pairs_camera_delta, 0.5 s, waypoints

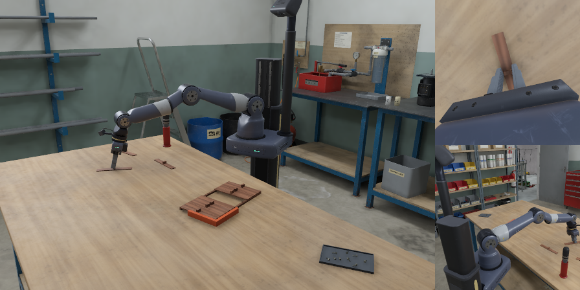R -488 93 1824, -25 94 25, -18 -30 94, 22. Base. Camera 660, 0 -95 -30

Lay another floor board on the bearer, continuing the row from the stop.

position x=+0 y=+4 z=+1 rotation rx=-0.2 ry=+0.5 rz=+0.0 | base forward=+0 left=+0 turn_left=+0.0
